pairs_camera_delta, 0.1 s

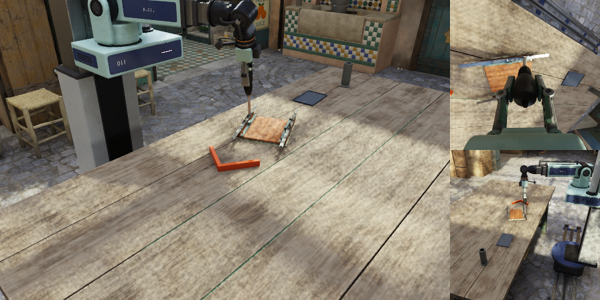R 79 -249 1281, 10 69 71, 31 -70 64, 37. Base. Camera 610, 0 -87 -50

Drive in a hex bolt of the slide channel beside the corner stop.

position x=-7 y=+18 z=-15 rotation rx=+8.2 ry=+1.2 rz=-2.2 grip=-37 | base forward=+0 left=+0 turn_left=+0.0
